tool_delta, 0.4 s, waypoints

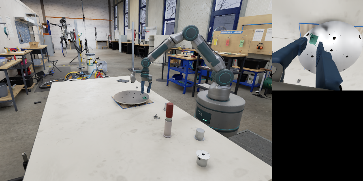R 65 441 1216, -6 100 -1, -97 -6 -23, 33. Base. Camera 530, 0 33 94, 100 -1 0

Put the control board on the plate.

R502500543500500505500
